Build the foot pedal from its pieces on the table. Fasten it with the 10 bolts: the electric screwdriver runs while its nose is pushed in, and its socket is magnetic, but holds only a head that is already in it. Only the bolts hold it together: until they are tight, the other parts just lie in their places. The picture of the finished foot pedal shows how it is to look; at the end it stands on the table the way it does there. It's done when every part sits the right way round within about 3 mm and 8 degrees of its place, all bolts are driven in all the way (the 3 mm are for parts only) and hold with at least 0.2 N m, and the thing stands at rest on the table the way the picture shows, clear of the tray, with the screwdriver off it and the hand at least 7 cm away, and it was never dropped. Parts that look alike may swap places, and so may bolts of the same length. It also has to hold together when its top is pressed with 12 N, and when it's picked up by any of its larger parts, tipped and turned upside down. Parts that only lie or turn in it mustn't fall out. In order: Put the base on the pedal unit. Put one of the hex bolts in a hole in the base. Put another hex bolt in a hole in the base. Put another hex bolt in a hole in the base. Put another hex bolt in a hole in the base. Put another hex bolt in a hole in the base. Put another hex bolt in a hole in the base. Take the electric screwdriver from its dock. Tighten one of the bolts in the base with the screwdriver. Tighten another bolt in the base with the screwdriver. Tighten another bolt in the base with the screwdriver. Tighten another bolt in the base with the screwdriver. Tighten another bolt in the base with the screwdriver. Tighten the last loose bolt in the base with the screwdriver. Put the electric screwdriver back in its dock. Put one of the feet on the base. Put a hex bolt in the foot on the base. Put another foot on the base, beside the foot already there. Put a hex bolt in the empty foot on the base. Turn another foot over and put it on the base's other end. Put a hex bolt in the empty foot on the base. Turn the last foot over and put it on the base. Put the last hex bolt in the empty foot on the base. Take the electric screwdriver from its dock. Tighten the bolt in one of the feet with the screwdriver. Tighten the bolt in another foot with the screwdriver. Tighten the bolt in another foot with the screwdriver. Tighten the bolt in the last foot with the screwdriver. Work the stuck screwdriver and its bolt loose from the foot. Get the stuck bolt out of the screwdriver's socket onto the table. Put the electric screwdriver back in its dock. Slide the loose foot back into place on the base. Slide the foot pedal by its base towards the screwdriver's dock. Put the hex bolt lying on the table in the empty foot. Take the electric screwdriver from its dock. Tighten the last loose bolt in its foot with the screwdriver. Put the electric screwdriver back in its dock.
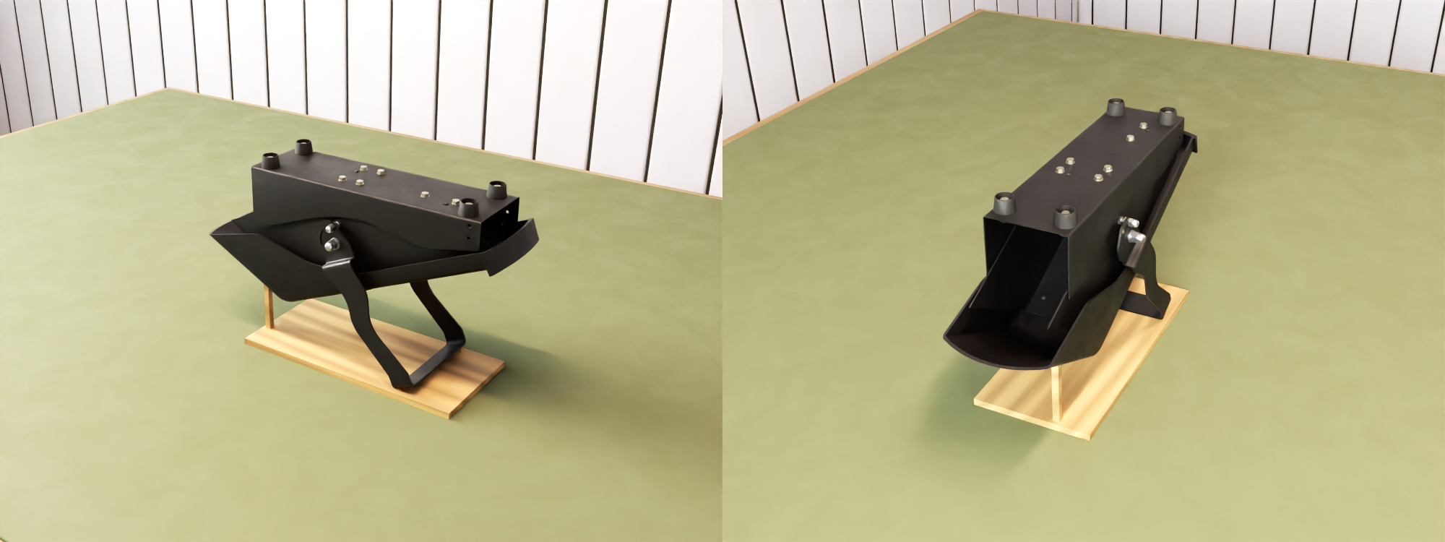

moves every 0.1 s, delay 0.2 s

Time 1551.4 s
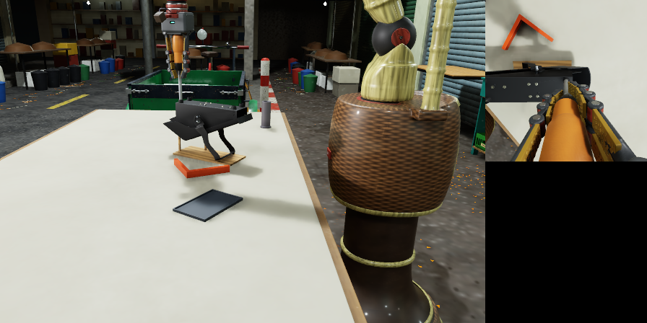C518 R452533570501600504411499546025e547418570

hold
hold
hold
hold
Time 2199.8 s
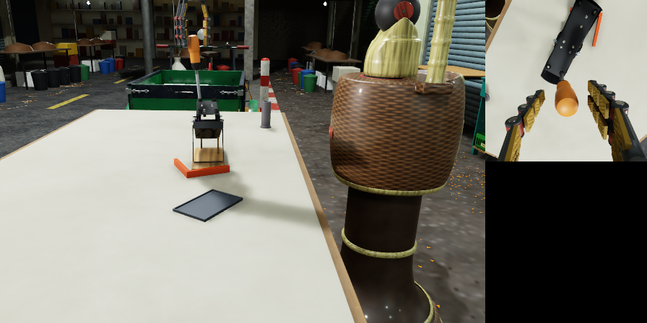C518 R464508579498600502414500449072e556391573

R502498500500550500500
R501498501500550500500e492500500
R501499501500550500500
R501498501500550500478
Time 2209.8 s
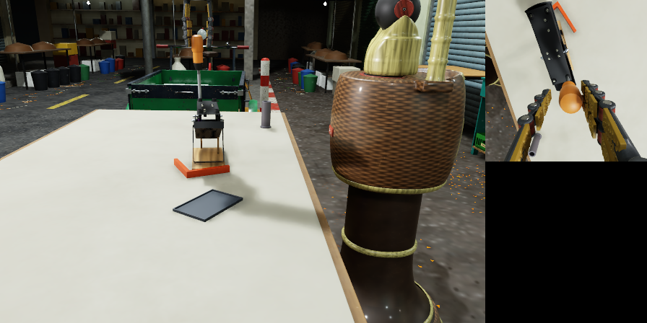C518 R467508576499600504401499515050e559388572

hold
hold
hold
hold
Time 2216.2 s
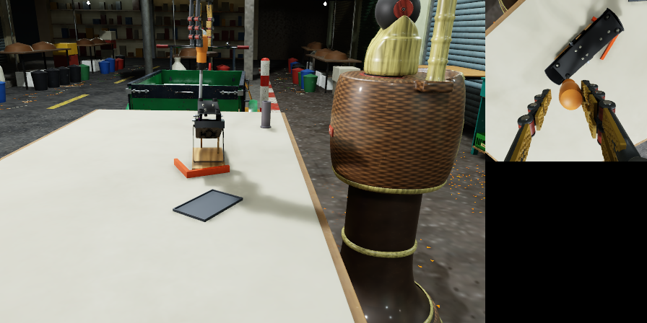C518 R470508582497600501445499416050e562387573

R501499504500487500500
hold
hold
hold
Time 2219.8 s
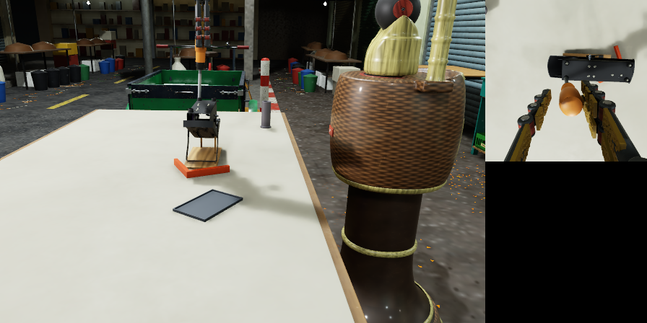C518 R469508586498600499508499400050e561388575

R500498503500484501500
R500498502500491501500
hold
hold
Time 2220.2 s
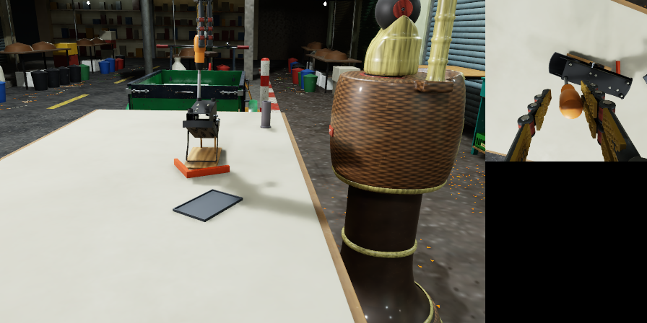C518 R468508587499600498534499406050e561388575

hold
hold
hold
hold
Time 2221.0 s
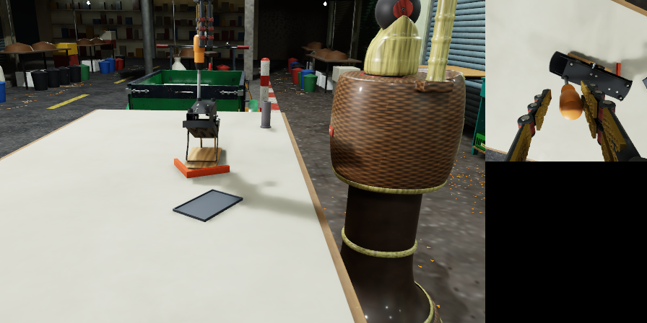C518 R468508587498600499536499407050e561388575

hold
hold
hold
hold
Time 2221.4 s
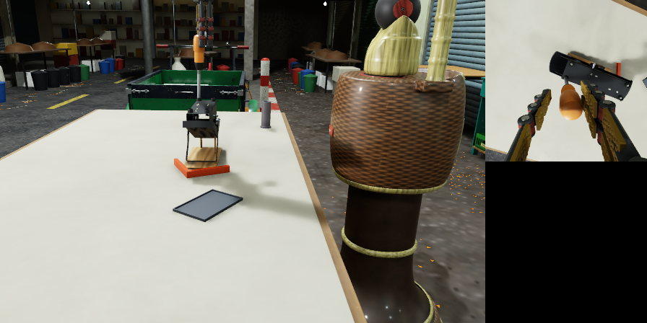C518 R468508587498600499536499407050e561388575

hold
hold
hold
hold
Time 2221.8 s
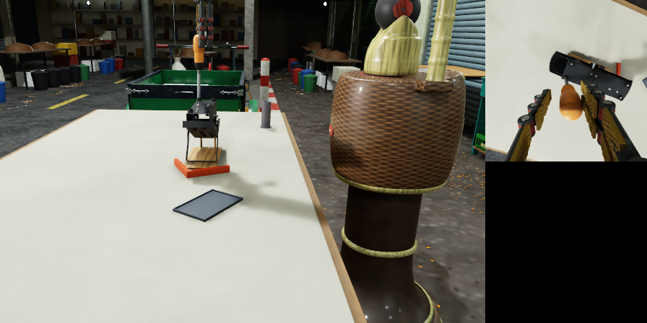C518 R468508587498600499536499407050e561388575

hold
hold
hold
hold
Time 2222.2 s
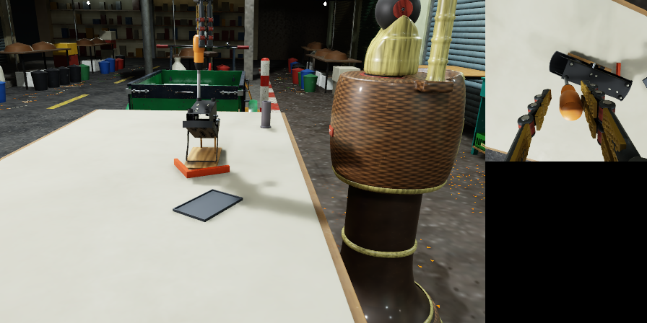C518 R468508587498600499536499407050e561388575

hold
hold
hold
hold
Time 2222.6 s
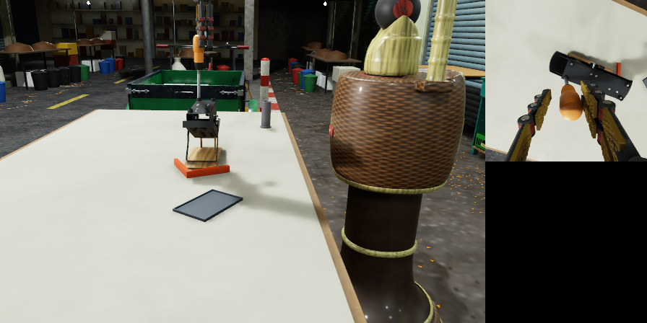C518 R468508587498600499536499407050e561388575

hold
hold
hold
hold
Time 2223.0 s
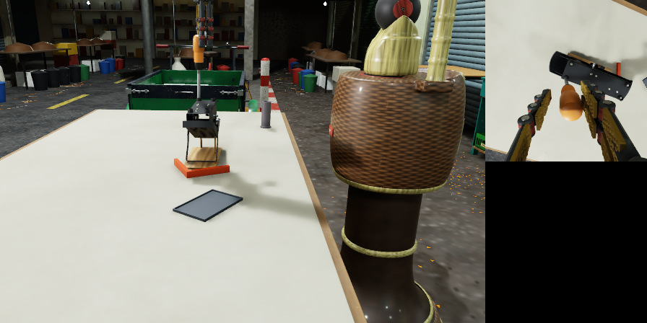C518 R468508587498600499536499407050e561388575

hold
hold
hold
hold
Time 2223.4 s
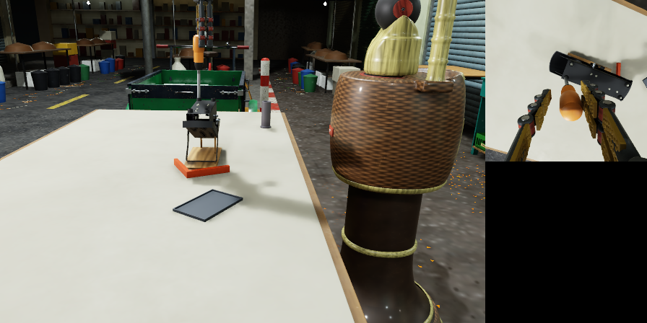C518 R468508587498600499536499407050e561388575

hold
hold
hold
hold
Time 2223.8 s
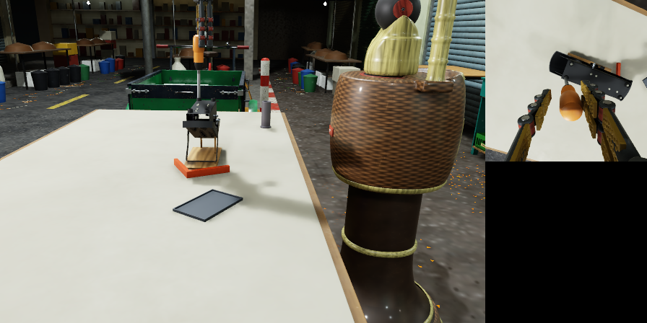C518 R468508587498600499536499407050e561388575

hold
hold
hold
hold
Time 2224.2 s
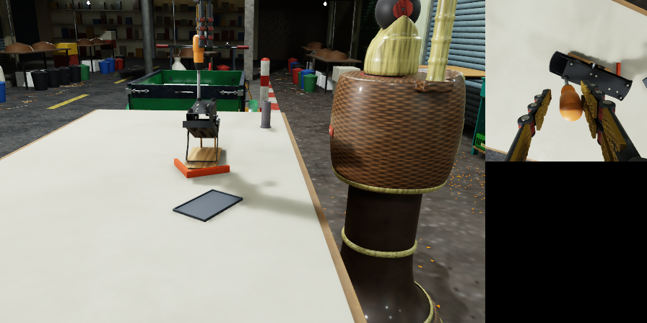C518 R468508587498600499536499407050e561388575

hold
hold
hold
hold
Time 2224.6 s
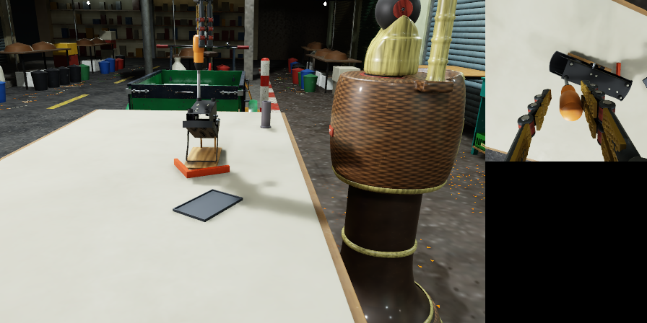C518 R468508587498600499536499407050e561388575

hold
hold
hold
hold
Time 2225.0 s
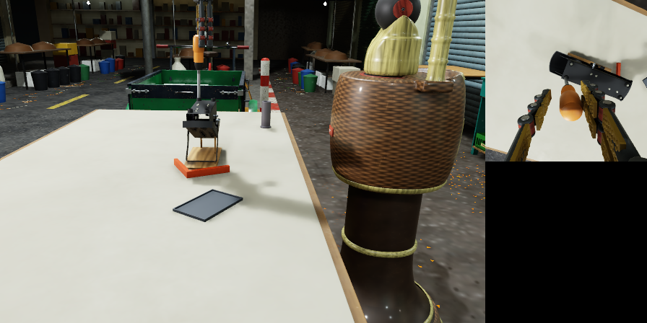C518 R468508587498600499536499407050e561388575

hold
hold
hold
hold
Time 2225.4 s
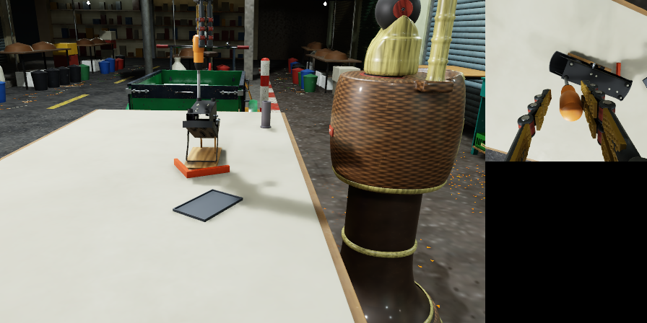C518 R468508587498600499536499407050e561388575

hold
hold
hold
hold
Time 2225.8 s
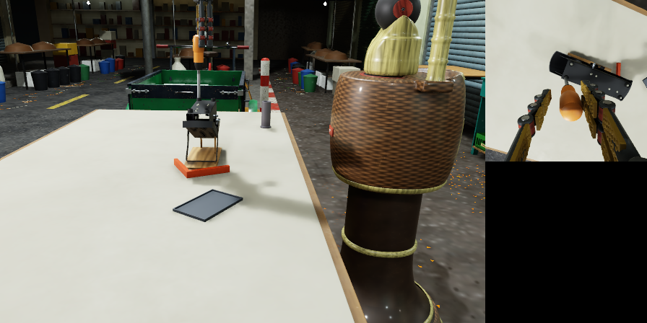C518 R468508587498600499536499407050e561388575

hold
hold
hold
R501498502500500500540
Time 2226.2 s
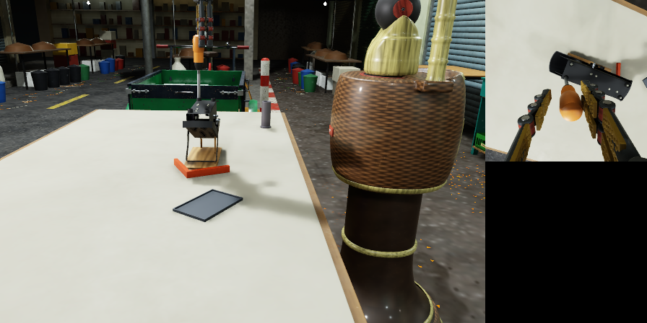C518 R468508587498600499536499407050e561388575

R499498500500500500540
R496498498500500500540
R494498496500500500540
R492499495499500500540
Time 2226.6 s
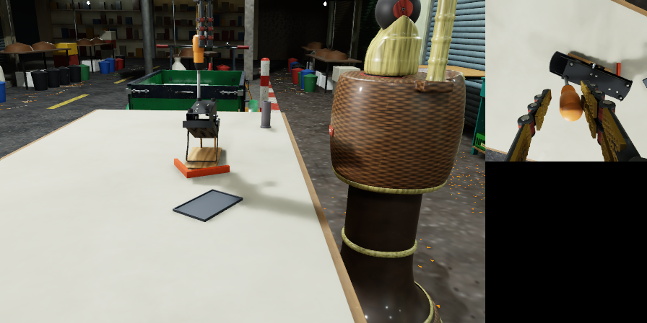C518 R467508587498600499536499407050e560388575

R494499495499500500536
R498499498
hold
hold
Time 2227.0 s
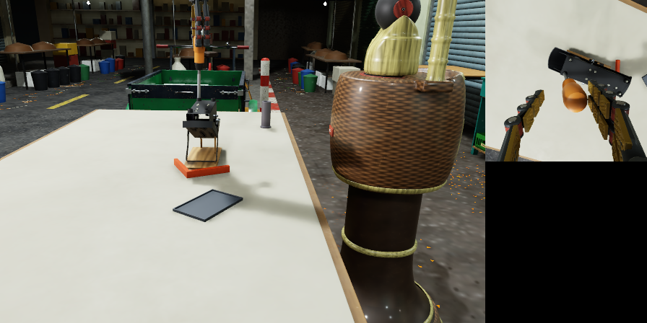C518 R464508585499600498536499407078e558390574

hold
hold
hold
hold
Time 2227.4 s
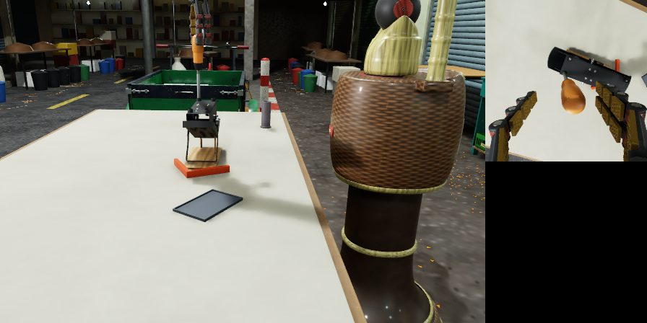C518 R464508585499600498536499407096e558390574

hold
hold
hold
hold
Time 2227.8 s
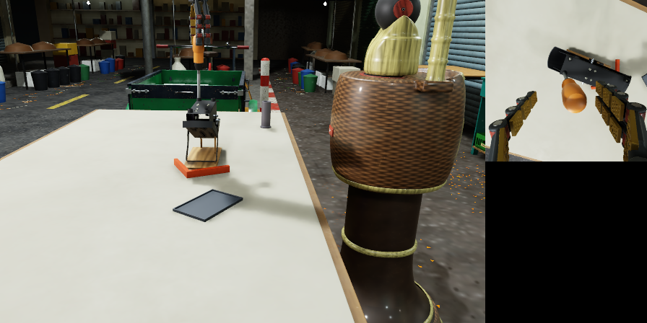C518 R464508585499600498536499407096e558390574

hold
hold
hold
hold
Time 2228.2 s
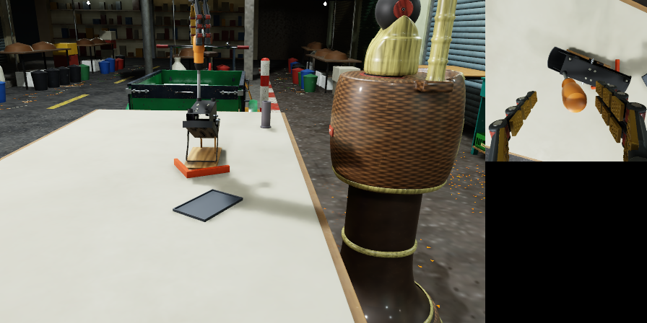C518 R464508585499600498536499407096e558390574

hold
hold
hold
hold
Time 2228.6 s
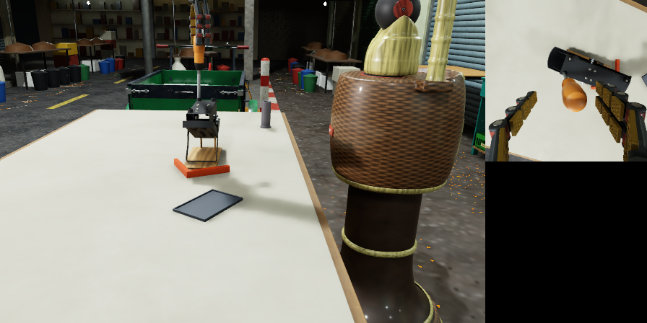C518 R464508585499600498536499407096e558390574

hold
hold
hold
hold
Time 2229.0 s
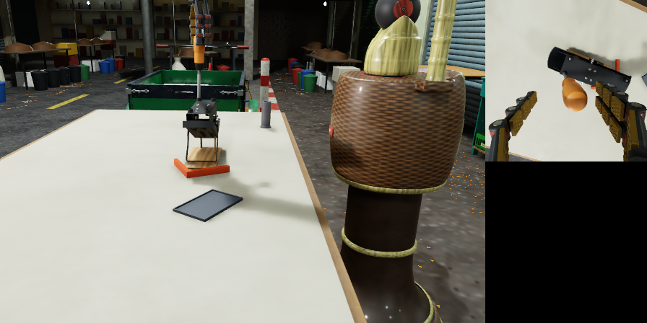C518 R464508585499600498536499407096e558390574

hold
hold
hold
hold
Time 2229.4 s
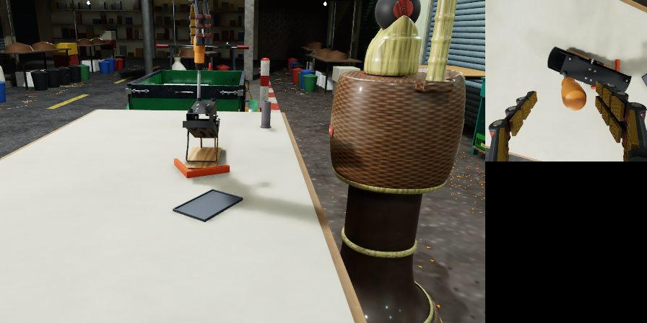C518 R464508585499600498536499407096e558390574

hold
hold
hold
hold
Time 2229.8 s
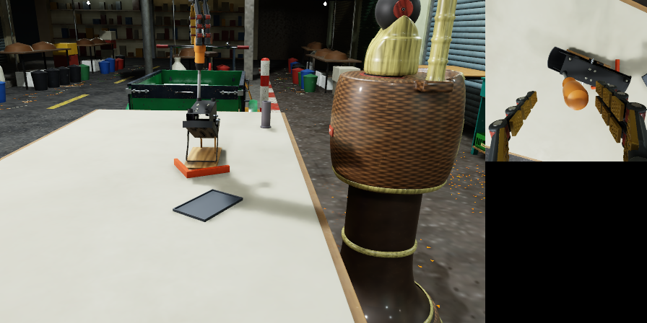C518 R464508585499600498536499407096e558390574

hold
hold
hold
hold
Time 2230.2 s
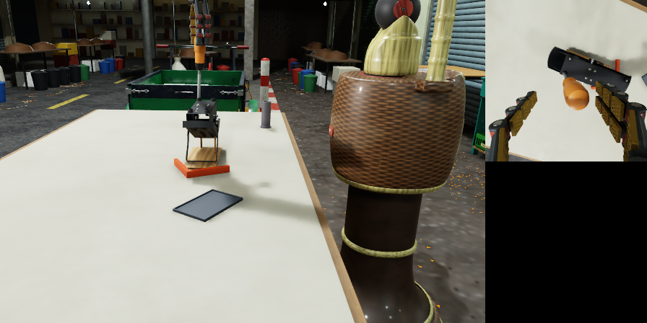C518 R464508585499600498536499407096e558390574

hold
hold
hold
hold
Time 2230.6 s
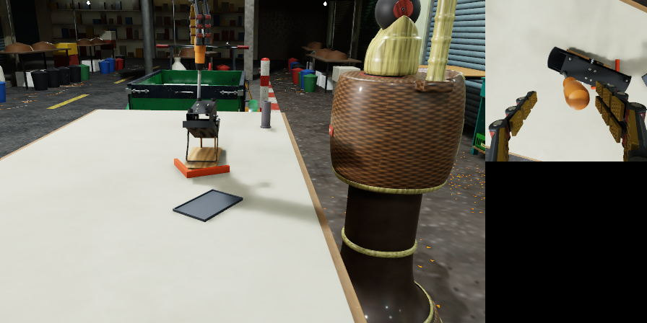C518 R464508585499600498536499407096e558390574

hold
hold
hold
hold
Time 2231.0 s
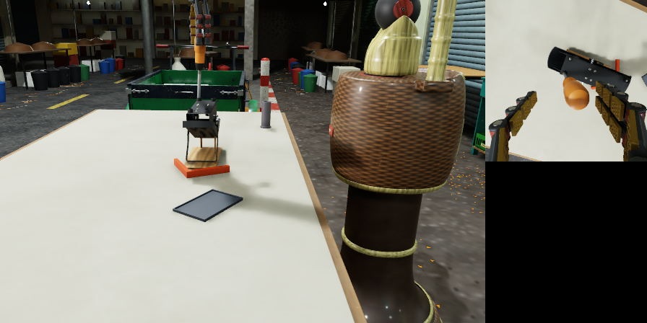C518 R464508585499600498536499407096e558390574

hold
hold
hold
hold
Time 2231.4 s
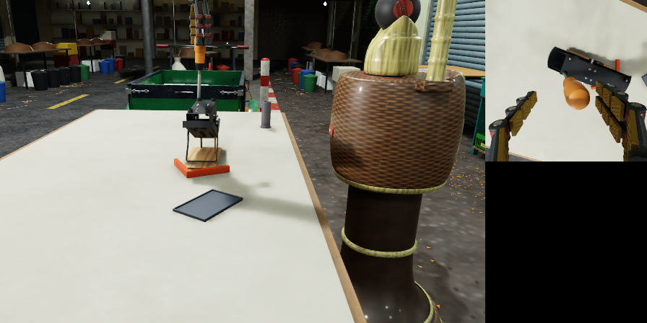C518 R464508585499600498536499407096e558390574

hold
hold
hold
hold
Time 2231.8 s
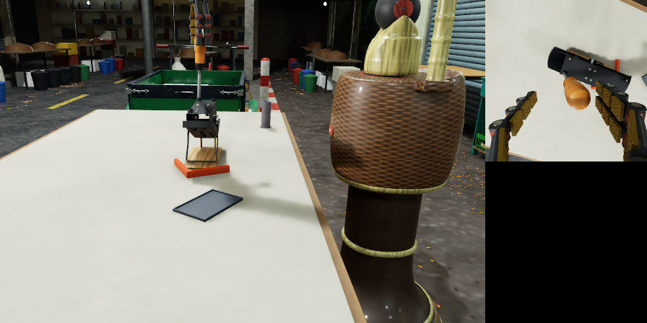C518 R464508585499600498536499407096e558390574

hold
hold
hold
hold
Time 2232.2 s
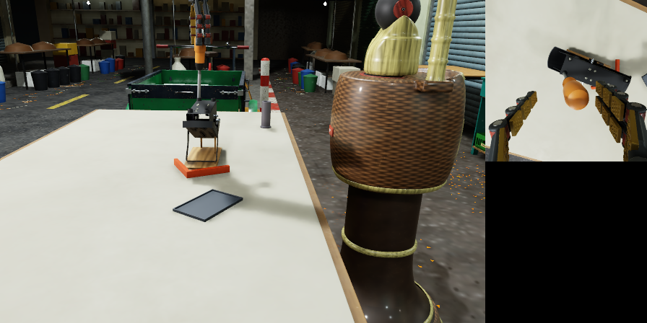C518 R464508585499600498536499407096e558390574

hold
hold
hold
hold
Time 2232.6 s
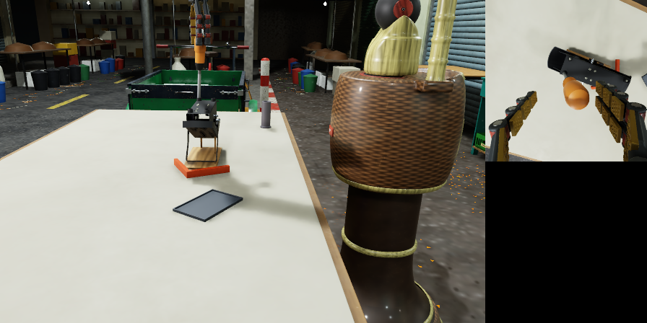C518 R464508585499600498536499407096e558390574

hold
hold
hold
hold
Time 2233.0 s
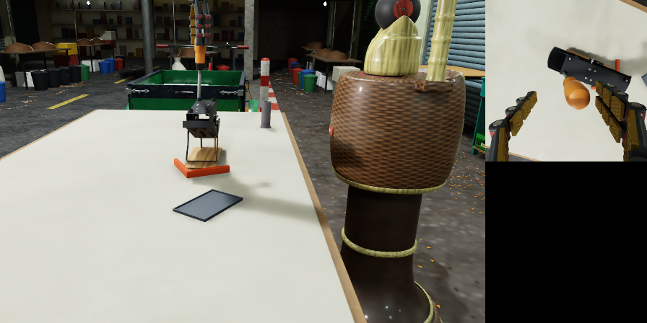C518 R464508585499600498536499407096e558390574

hold
hold
hold
hold
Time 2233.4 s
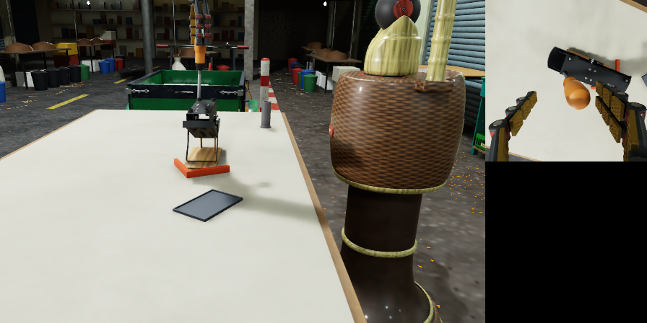C518 R464508585499600498536499407096e558390574

hold
hold
hold
hold
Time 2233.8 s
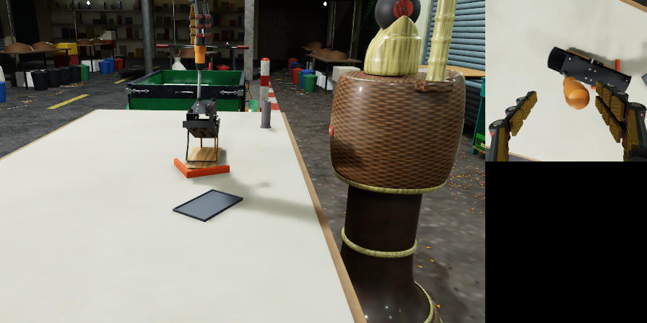C518 R464508585499600498536499407096e558390574

hold
hold
hold
hold
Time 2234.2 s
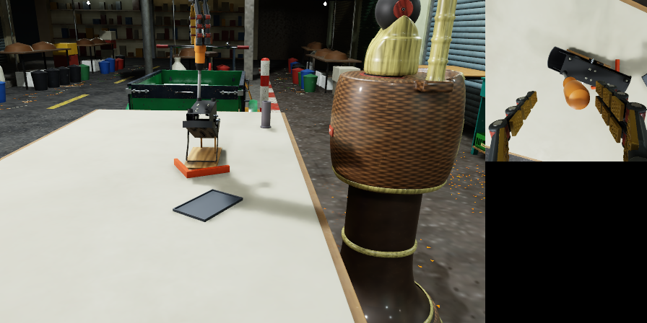C518 R464508585499600498536499407096e558390574

hold
hold
hold
hold
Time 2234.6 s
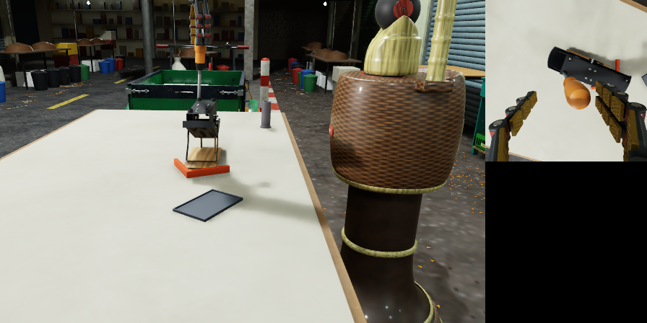C518 R464508585499600498536499407096e558390574

hold
hold
hold
hold
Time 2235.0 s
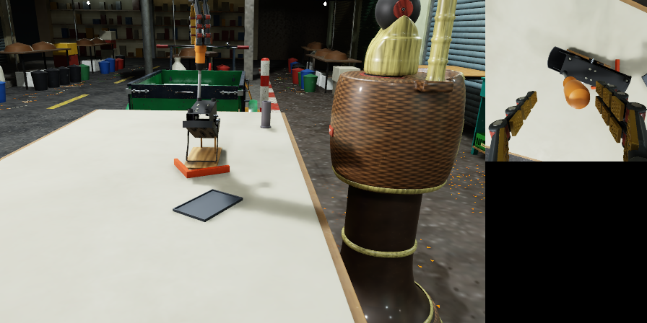C518 R464508585499600498536499407096e558390574

hold
hold
hold
hold
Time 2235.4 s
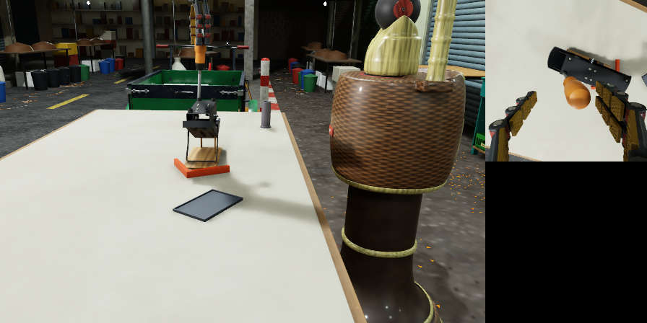C518 R464508585499600498536499407096e558390574

hold
hold
hold
hold
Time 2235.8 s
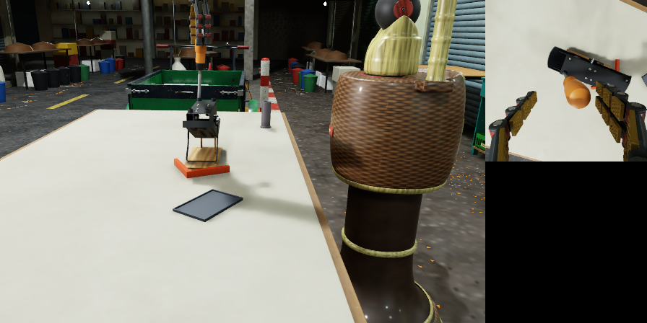C518 R464508585499600498536499407096e558390574

hold
hold
hold
hold
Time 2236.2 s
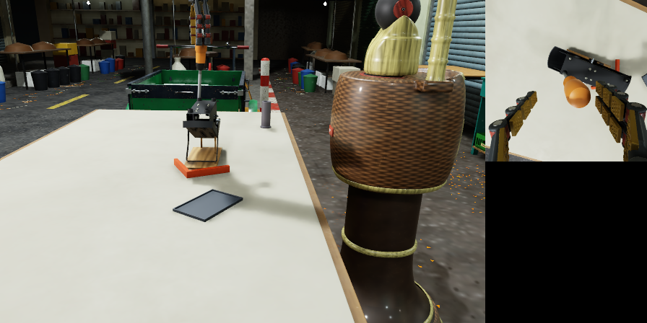C518 R464508585499600498536499407096e558390574

hold
hold
hold
hold
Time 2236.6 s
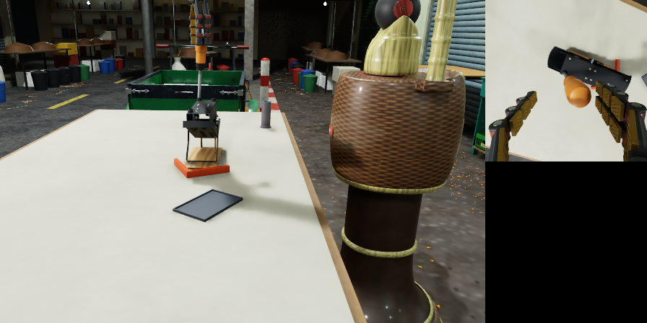C518 R464508585499600498536499407096e558390574

hold
hold
hold
hold
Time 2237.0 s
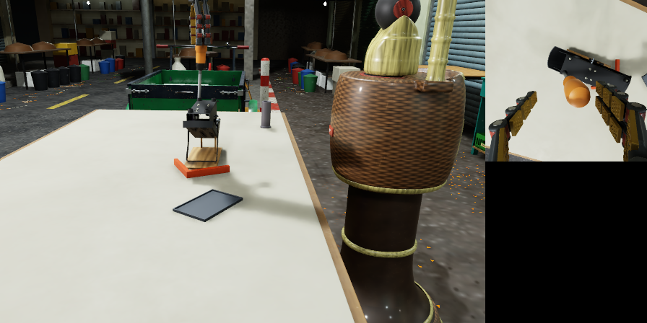C518 R464508585499600498536499407096e558390574

hold
hold
hold
hold
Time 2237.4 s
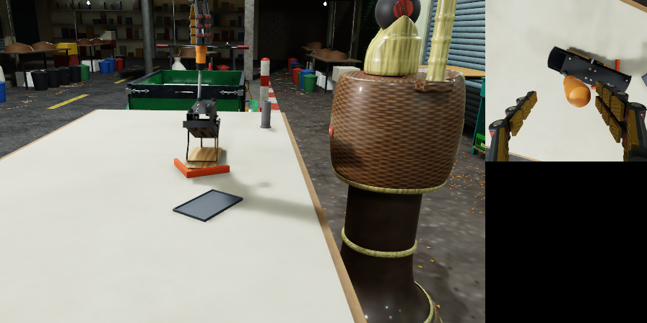C518 R464508585499600498536499407096e558390574

hold
hold
hold
hold
